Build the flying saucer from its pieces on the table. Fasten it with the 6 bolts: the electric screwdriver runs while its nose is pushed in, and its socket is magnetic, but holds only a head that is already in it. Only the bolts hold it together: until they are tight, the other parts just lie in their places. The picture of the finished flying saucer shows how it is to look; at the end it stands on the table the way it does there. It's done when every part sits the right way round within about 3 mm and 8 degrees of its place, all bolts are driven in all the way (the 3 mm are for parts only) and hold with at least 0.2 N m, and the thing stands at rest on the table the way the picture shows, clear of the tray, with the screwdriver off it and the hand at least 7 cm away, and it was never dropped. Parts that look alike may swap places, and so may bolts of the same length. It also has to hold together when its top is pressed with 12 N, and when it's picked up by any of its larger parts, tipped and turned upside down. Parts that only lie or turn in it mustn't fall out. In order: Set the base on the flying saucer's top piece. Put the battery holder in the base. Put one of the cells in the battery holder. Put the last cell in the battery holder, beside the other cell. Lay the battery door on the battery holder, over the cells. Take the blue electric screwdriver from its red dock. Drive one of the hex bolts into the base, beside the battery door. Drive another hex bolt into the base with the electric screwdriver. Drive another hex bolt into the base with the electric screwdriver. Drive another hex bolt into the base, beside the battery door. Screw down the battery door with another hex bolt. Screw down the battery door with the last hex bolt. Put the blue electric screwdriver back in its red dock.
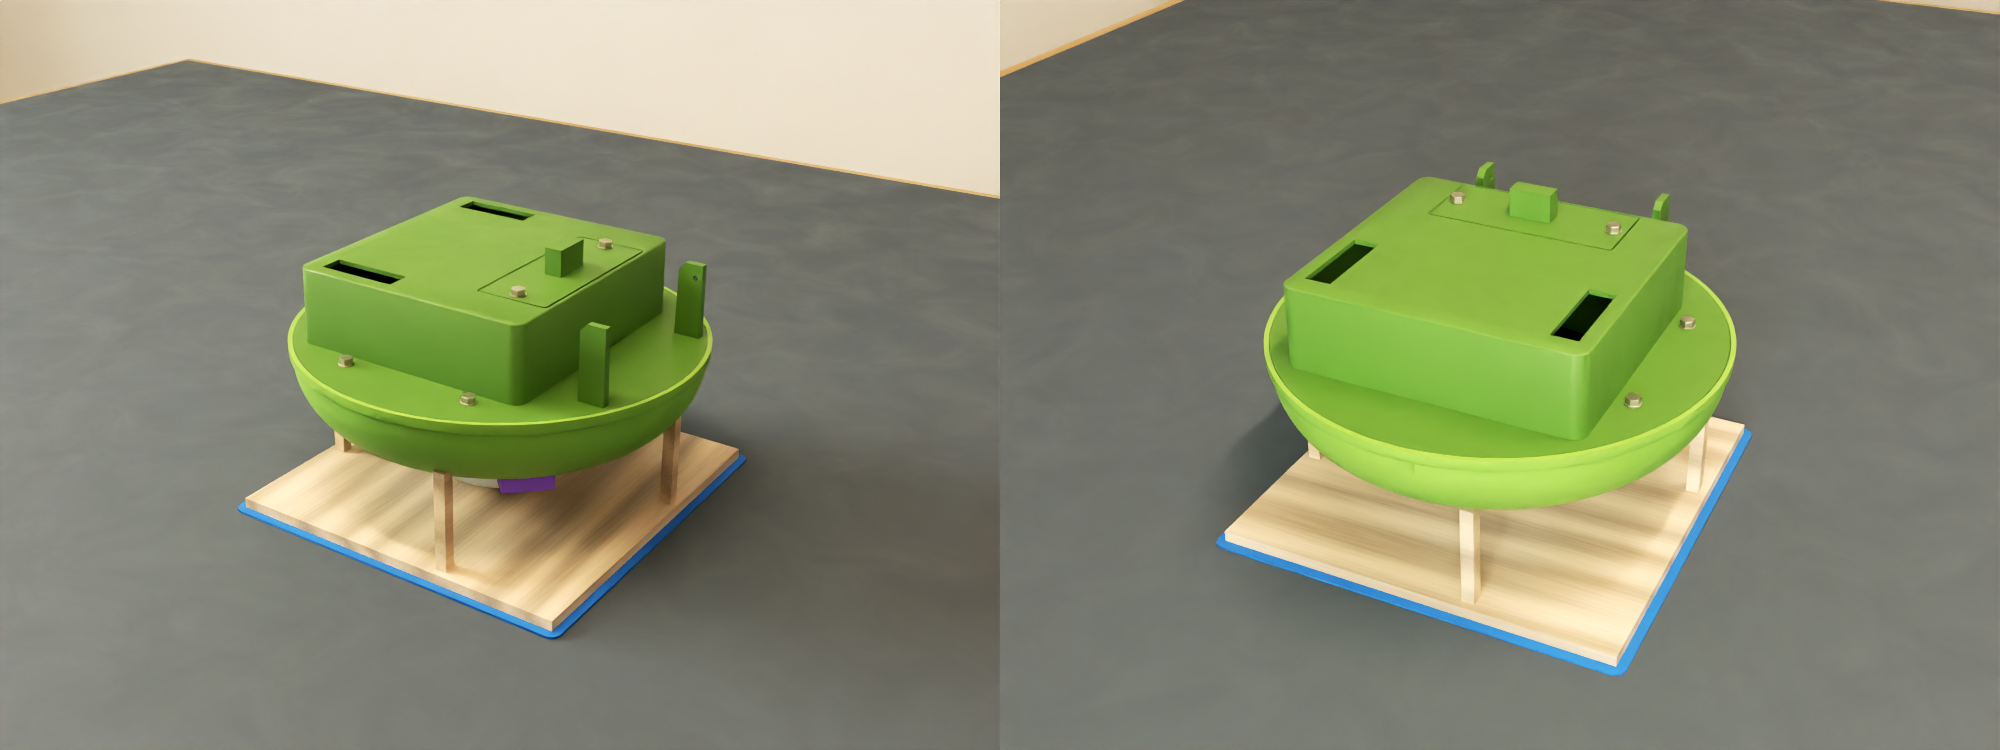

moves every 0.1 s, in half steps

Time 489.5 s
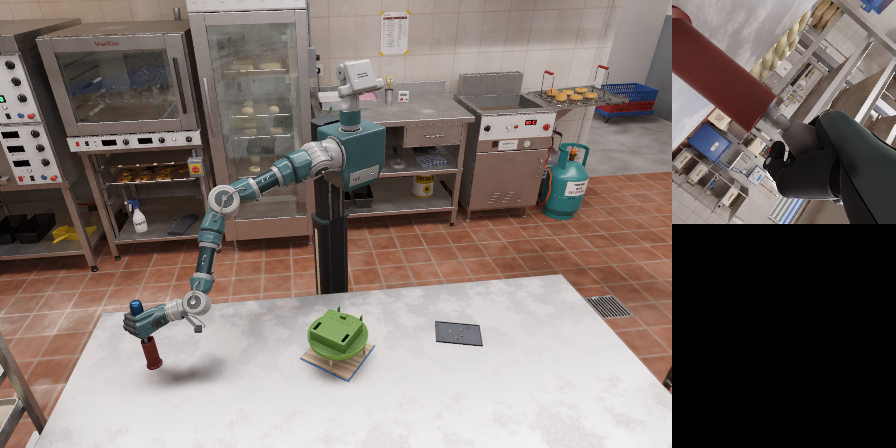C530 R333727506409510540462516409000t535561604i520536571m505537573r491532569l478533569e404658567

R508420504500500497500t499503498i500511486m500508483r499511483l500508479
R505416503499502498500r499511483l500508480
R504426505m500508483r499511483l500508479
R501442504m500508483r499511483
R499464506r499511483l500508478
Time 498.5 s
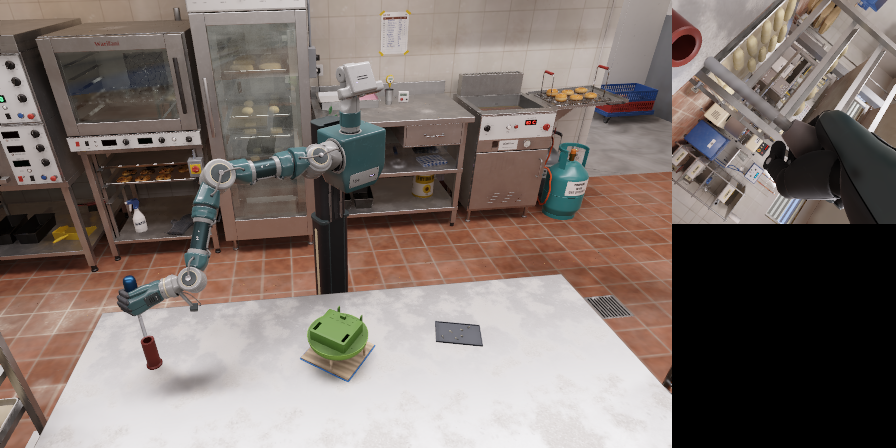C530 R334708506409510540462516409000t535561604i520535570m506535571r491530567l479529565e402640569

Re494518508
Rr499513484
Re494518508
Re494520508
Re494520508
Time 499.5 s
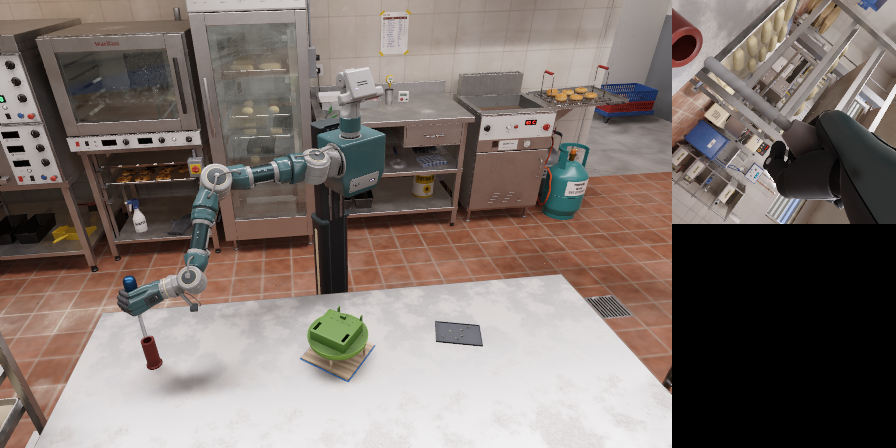C530 R334708506409510540462516409000t535561604i520535570m506535571r491530567l479529566e398647576

hold
hold
Rm499509482
hold
hold
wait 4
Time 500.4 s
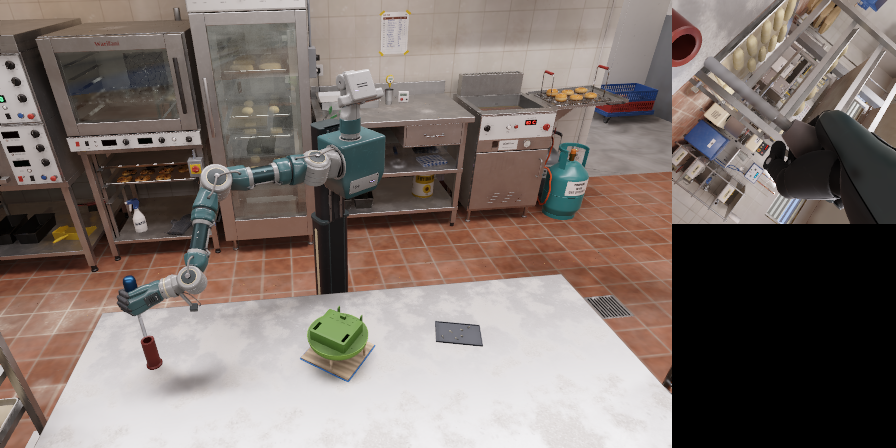C530 R334708506409510540462516409000t535561604i520535570m505535571r491530567l479529565e398648576

Re498518504
Rm500509482e495526509
Re493528511
Re495524509
Re496528508
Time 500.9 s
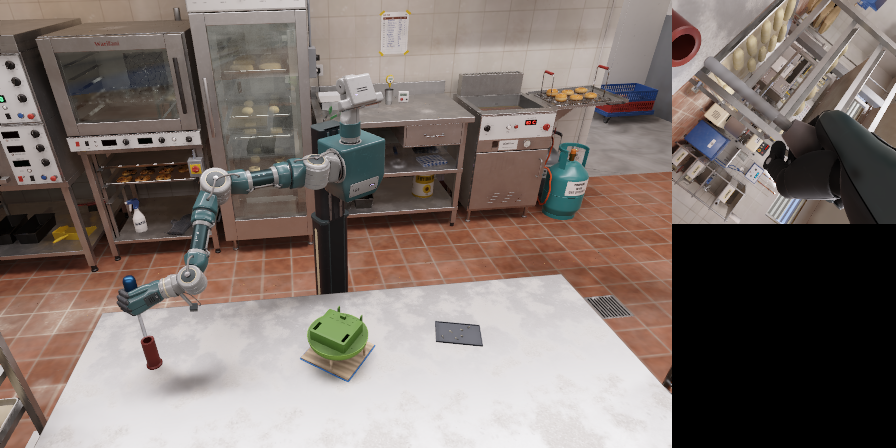C530 R334708506409510540462516409000t535561604i520535570m506535571r491530567l479529565e396652579

Re495530509
Re496532511
Re498532510
Re500538510
Re502540512
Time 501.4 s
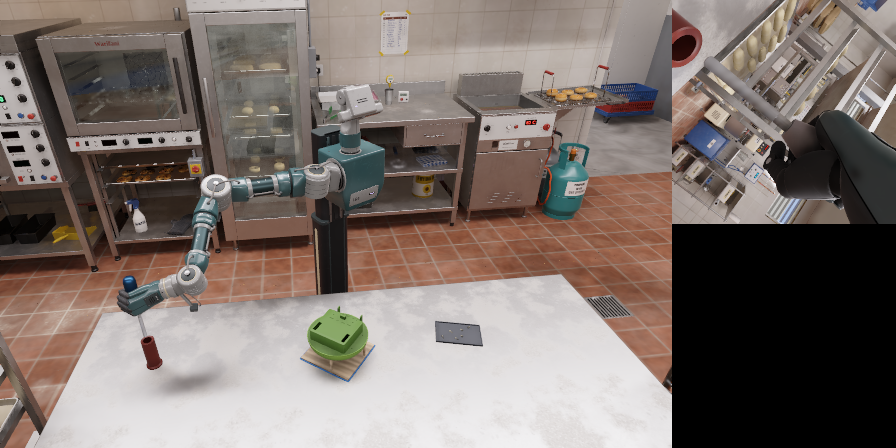C530 R334708506409510540462516409000t535561604i520535570m506535571r491530567l479529565e395660583

Re503542510
Re506544511
Re510550510
Re514566514
Rl500510481e518588519
Re521598522
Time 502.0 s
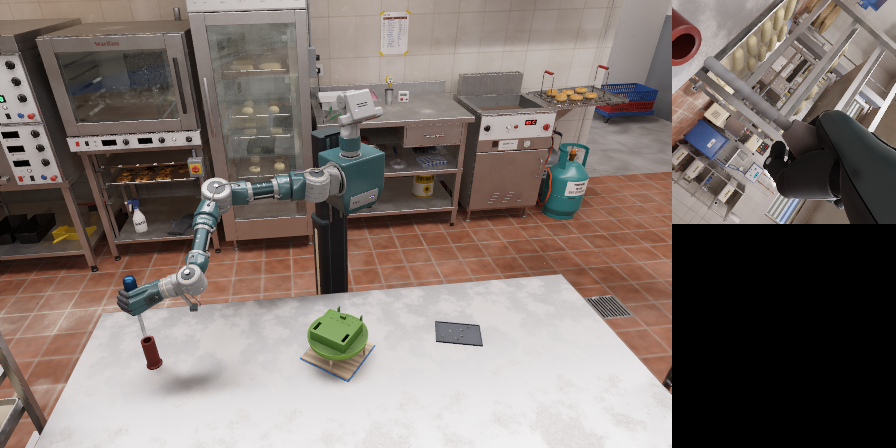C530 R334707506409510540462516409000t535561604i520535570m505535571r491530567l479529565e394664585

Re521600522
Re521600522
Re521600522
Re521600522
Re521600522
Rl499510481e521600522
Re521600522
Rm499509482e521600522
Re521600522
Re521600522
hold
R503488503
R503474503e502478493
R503458503e504458492
R503446503e502446490
R503438500m500509482e502444493
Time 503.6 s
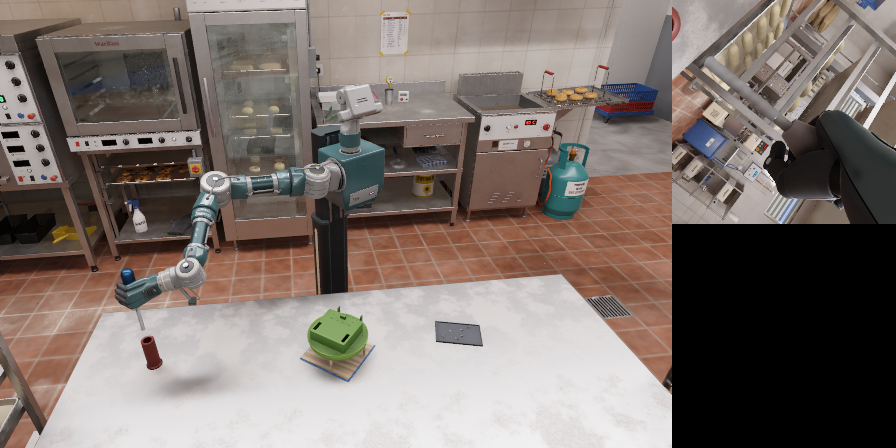C530 R334700506409510540462516409000t535561604i520535570m505535571r491530567l479529565e394656585

R501434502e501438492
R501436502e501438492
R503442503e499446493
R504452502m500511484e499458493
R504466502e499472493
